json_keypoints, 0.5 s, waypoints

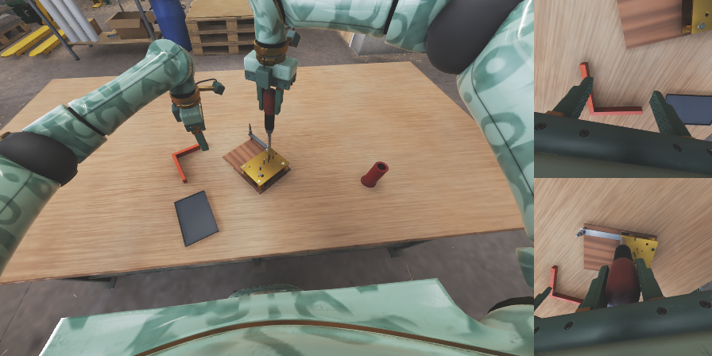R 593 -52 210, 0 0 -100, -50 -87 0, 35. L 594 156 117, 0 0 -100, -98 -20 0, 80. Base. Camera 172 -6 513, 54 -5 -84, -9 -100 0
{"right": {"points": [593.2, -52.0, 329.6, 607.1, -27.6, 209.7, 579.5, -75.6, 209.5]}, "left": {"points": [594.5, 156.2, 236.9, 545.1, 145.8, 117.2, 642.9, 165.9, 116.7]}, "base": [0.0, 0.0, 0.000]}

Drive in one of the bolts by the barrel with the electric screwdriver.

{"right": {"points": [593.6, -51.8, 323.6, 604.6, -31.0, 203.8, 582.0, -70.4, 203.5]}, "left": {"points": [594.9, 156.3, 236.5, 545.5, 145.9, 116.8, 643.3, 166.0, 116.3]}, "base": [0.0, 0.1, 0.000]}
